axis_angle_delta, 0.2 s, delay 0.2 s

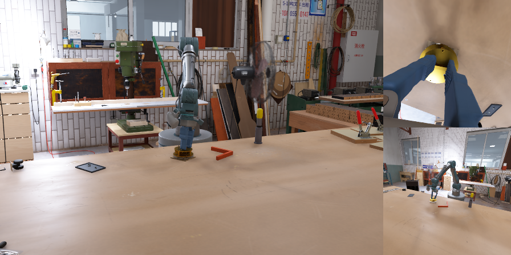R 495 -219 60, 8 -13 -99, 53 -83 16, 25. Base. Camera 2068 -883 534, -89 40 -22, 41 91 1

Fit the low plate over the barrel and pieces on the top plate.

position: -0.1 -0.1 -0.1; rotation: 0.45 -0.53 -0.72 2.5; gripper: 1.6
base: 0.0 0.0 0.0
